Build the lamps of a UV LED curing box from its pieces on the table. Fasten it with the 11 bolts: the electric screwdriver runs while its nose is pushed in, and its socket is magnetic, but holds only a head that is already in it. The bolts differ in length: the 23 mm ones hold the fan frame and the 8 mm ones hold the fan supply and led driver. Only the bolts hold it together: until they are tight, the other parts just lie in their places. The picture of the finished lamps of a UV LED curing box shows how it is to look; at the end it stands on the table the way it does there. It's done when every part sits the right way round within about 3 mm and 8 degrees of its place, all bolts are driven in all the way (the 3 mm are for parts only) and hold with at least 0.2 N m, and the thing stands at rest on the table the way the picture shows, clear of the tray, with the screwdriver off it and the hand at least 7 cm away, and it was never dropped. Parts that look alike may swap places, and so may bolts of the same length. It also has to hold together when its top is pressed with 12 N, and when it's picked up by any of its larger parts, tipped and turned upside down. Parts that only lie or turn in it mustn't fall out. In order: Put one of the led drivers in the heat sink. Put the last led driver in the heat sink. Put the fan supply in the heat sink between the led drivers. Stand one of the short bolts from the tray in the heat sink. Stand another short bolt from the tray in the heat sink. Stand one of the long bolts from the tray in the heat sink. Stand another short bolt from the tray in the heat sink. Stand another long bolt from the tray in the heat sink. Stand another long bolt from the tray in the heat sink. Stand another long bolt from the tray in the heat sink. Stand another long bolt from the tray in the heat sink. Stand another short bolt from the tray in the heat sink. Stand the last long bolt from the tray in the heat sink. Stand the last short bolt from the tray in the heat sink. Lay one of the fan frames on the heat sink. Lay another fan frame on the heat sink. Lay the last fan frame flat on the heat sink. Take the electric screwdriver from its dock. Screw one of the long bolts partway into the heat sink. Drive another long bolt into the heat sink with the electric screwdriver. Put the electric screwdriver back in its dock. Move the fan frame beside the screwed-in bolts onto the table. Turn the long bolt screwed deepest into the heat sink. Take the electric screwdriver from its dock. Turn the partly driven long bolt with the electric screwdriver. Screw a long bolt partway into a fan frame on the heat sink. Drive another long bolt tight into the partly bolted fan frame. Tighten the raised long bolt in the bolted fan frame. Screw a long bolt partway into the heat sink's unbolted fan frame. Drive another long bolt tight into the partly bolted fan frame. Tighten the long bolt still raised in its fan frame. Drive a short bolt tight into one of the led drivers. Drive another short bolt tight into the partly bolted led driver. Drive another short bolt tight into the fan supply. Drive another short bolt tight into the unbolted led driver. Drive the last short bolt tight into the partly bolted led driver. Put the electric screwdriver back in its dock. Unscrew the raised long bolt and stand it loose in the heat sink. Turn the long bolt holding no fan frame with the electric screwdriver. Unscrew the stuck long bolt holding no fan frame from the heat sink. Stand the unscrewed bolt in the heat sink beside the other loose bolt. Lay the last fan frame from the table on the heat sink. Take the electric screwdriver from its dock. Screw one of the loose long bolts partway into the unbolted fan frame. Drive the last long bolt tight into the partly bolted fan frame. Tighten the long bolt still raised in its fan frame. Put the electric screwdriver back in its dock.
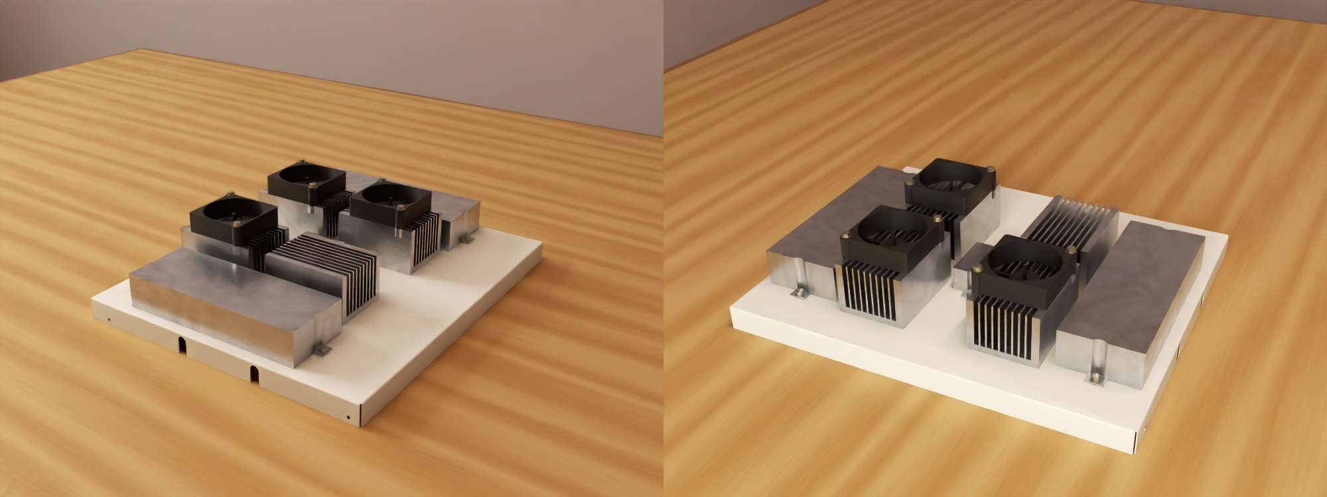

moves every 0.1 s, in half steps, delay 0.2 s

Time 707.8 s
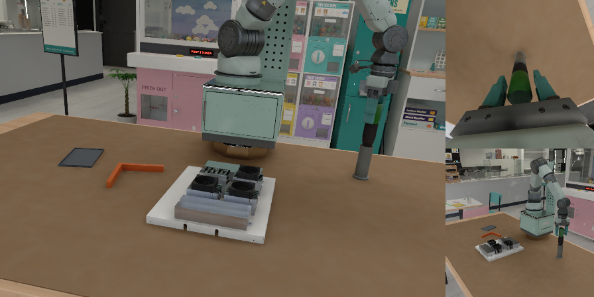C519 R613562509500600500565501576056e559443511

hold
hold
hold
hold
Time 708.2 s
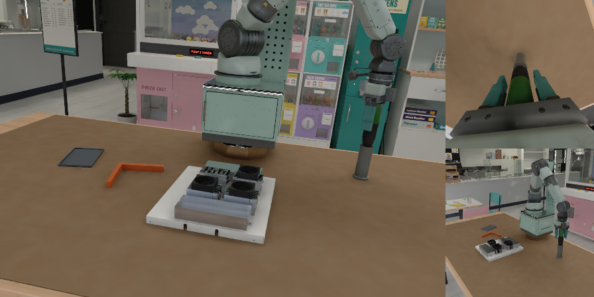C519 R613565509500600499565501576056e560444511

hold
R500502500
R500506500
R500508500
R502508499502498499500
R502508499
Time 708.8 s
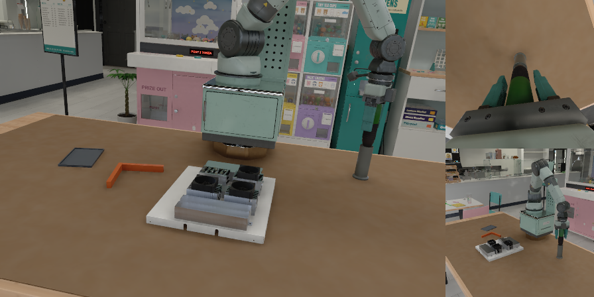C519 R613566509500600499565501576056e561444510

R500508500
R501508502
R500500500
hold
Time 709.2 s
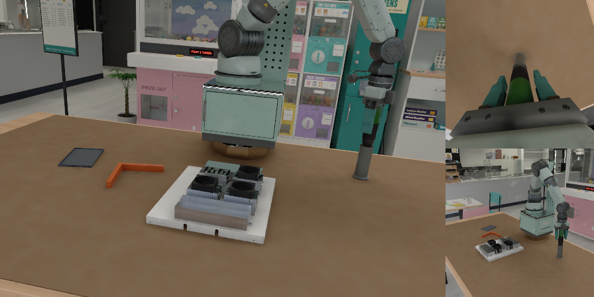C519 R613567509500600500564500577056e561445510

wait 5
R498500501500500500460
R499500503500500500460
R501500502500500500460
hold
R500500500500500500460
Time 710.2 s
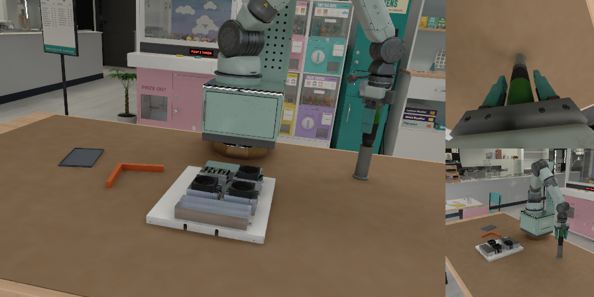C519 R613567509500600500564500577050e561445510

R500500500500500500490
R500500500500500500490
R500500500500500500490
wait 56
R500488500
R500466500
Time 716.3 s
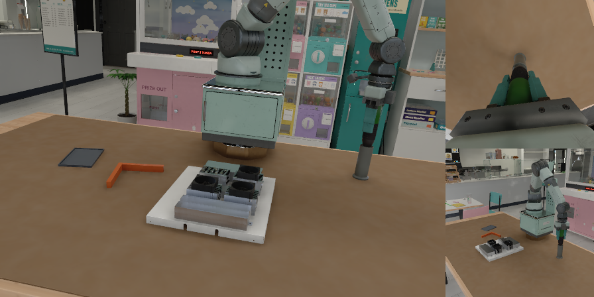C519 R613567509500600500564500577037e561445510

R502438499
R504414499
R504398499
R501394502
